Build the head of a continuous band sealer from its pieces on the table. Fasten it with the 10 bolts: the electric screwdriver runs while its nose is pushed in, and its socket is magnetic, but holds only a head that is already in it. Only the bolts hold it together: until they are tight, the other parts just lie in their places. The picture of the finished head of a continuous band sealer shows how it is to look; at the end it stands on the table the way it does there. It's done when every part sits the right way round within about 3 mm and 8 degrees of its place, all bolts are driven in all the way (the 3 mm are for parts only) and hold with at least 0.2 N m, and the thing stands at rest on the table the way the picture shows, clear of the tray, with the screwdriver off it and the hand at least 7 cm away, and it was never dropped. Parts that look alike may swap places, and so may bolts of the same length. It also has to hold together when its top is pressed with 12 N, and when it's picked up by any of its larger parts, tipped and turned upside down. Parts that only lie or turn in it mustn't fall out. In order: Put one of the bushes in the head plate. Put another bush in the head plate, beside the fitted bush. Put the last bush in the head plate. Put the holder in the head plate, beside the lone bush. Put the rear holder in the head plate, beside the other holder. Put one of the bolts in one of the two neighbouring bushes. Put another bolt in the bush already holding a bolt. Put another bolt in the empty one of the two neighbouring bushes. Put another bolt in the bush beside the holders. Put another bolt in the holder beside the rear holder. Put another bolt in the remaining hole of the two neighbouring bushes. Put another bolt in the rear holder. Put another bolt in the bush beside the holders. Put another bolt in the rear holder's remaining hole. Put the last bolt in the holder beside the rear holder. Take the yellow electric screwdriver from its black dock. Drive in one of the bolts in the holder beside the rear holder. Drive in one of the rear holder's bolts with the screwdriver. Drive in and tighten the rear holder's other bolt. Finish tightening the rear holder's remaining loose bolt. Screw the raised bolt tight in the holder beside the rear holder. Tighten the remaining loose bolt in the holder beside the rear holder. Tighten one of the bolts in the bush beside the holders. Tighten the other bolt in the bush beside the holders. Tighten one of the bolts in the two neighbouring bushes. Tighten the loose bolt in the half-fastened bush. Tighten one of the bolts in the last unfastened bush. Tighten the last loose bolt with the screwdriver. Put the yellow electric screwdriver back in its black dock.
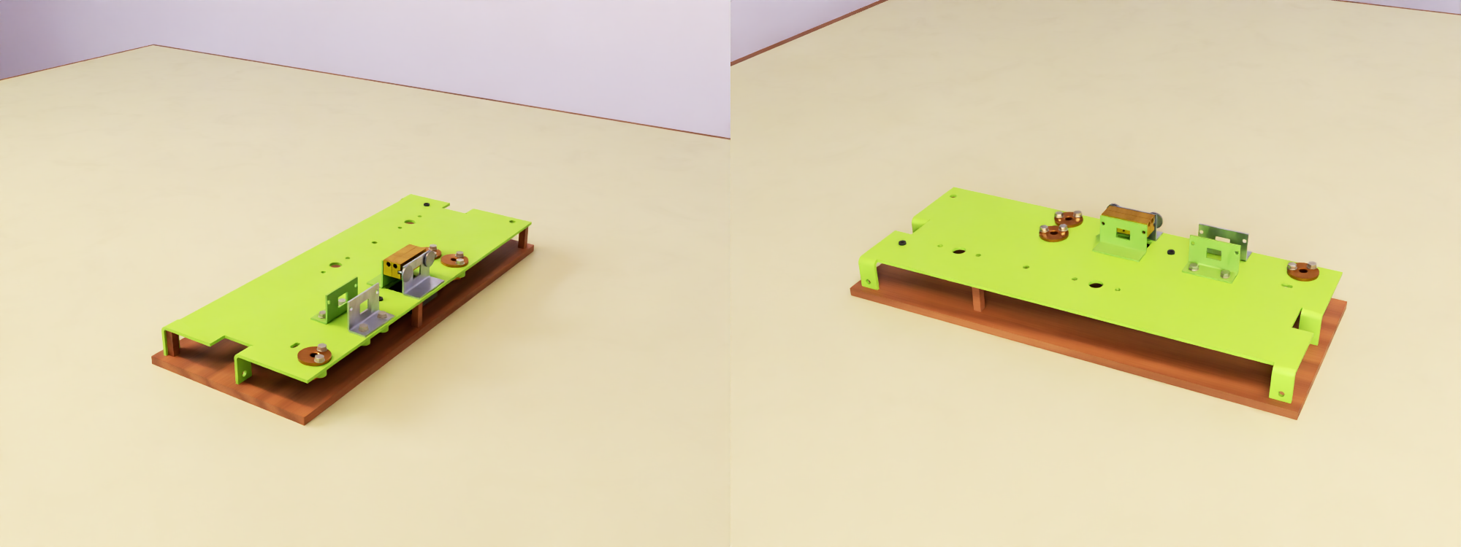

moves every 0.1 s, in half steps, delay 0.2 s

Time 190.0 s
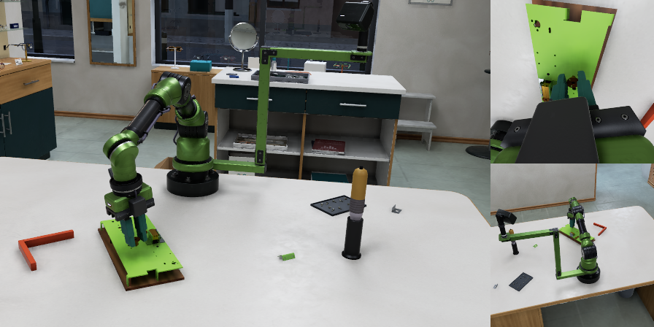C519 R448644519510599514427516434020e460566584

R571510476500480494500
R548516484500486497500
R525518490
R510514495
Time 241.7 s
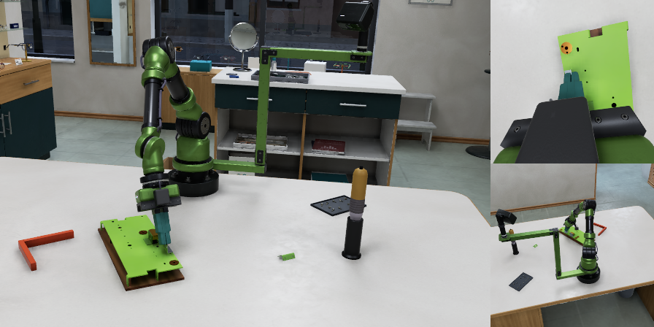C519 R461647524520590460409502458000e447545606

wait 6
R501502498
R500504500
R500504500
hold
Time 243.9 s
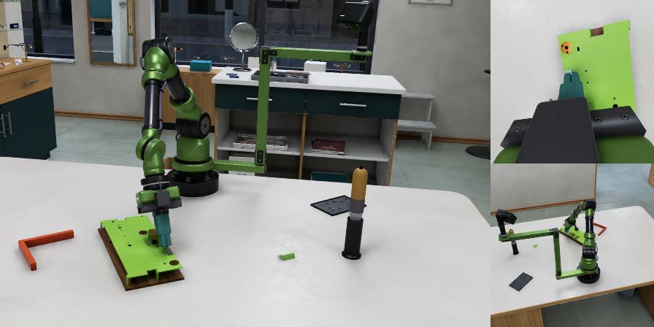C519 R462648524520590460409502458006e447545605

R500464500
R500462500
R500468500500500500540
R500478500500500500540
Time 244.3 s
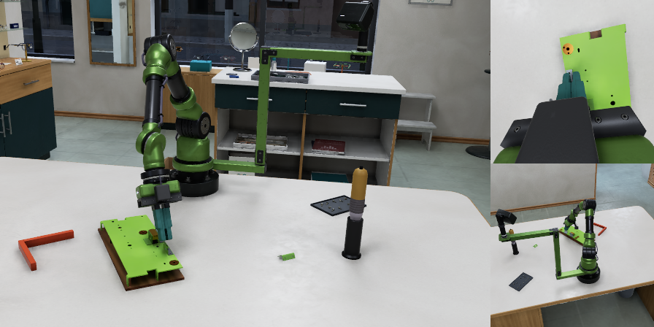C519 R462644524520590460409502458004e448543608

R500486500500500500540
R501494498500500500540
R501498498500498500540
hold
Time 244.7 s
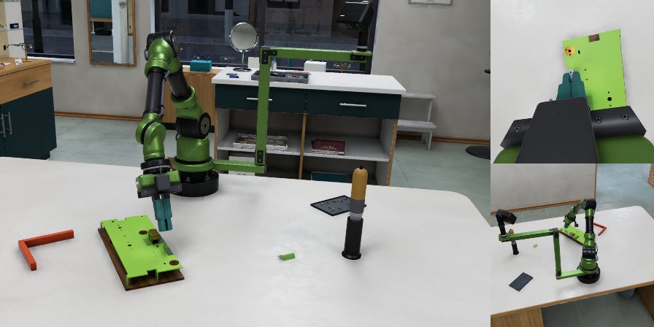C519 R462638524520590460409502458005e449541610

hold
hold
hold
hold
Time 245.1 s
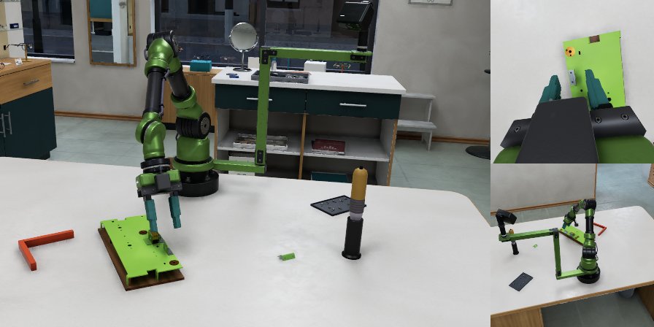C519 R462638524520590460409502458045e449541610

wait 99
R500496500
R502490501
R511484502502500501500
R531486503506500502500
R554496504509500505500
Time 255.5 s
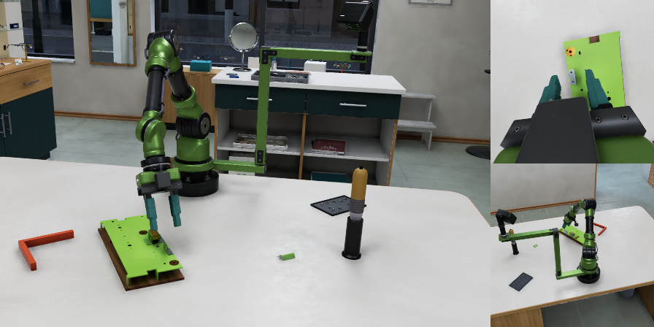C519 R462636524520590460409502458045e449541611

R576510507513498509500
R590518509516498509513
R595520513516498509500
R595520516513498509500
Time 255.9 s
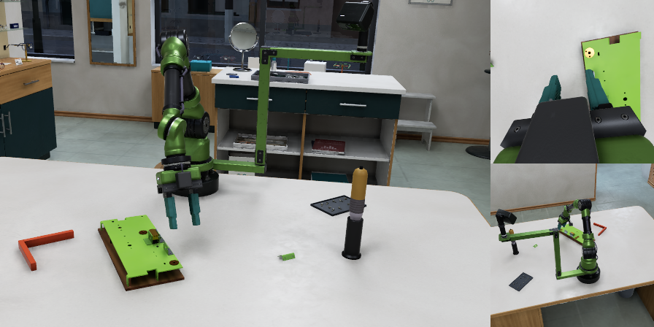C519 R476636525516593468410501457045e457540609

R594522520515498507500
R594520520515498507500
R592520521516498509500
R594518523516496509500
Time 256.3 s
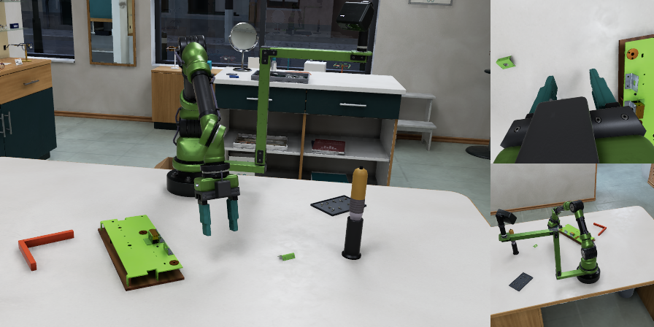C519 R493640528511597478410501456058e469543605

R593518524515496507500
R593518527515498507500
R590520530515498507500
R577522527513498506500
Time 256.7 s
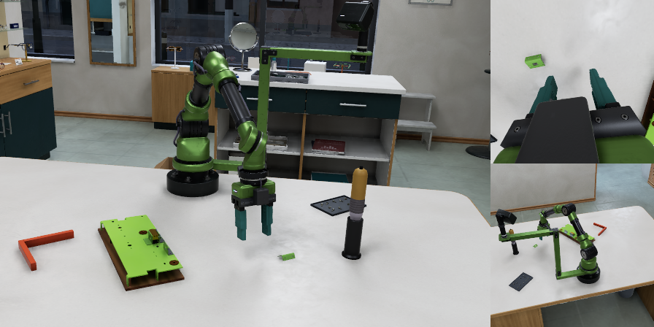C519 R514644533505599489411500454058e481548600

R557524520509498505500
R535522512506498502500
R515518505
R503512500
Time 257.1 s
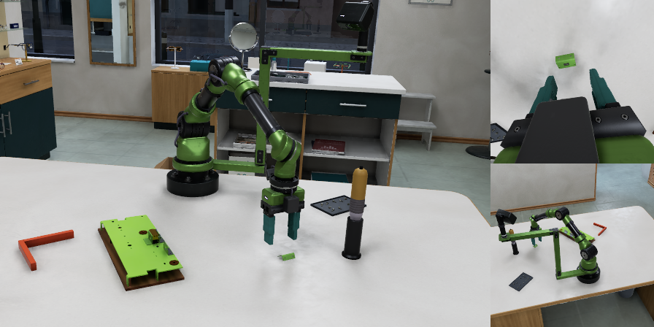C519 R531650539500600499412500453058e492555597

hold
hold
hold
hold
hold
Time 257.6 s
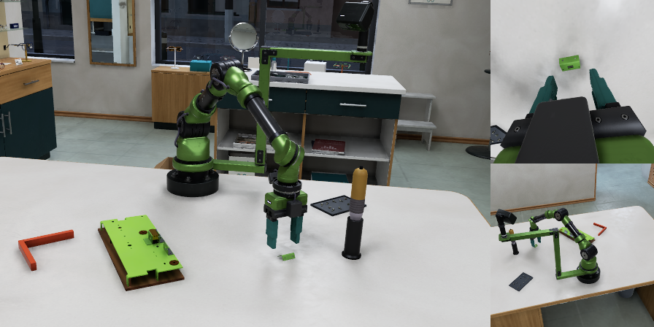C519 R532652539500600500412500453058e493557596

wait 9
R500504500
R500510500
R500516503
R500524503
R502528501
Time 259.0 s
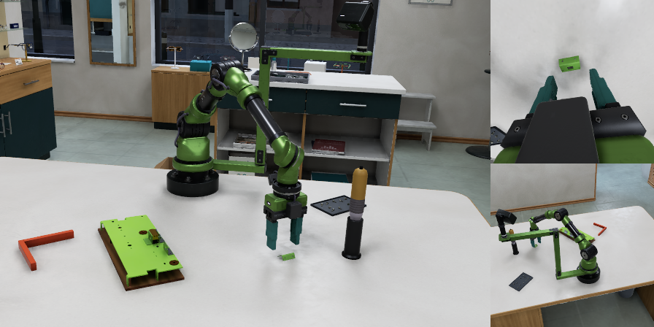C519 R532653539500600500412500453058e493558596

R502522501
R502514501
hold
hold
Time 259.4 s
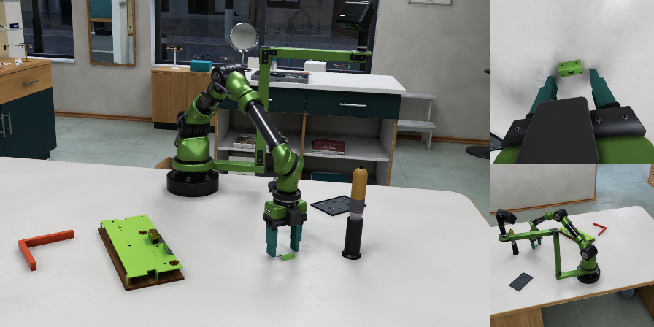C519 R532658540500600500412500453058e494560594

R498500499500500500497
hold
R500500500
hold
R500500500500500500497
hold
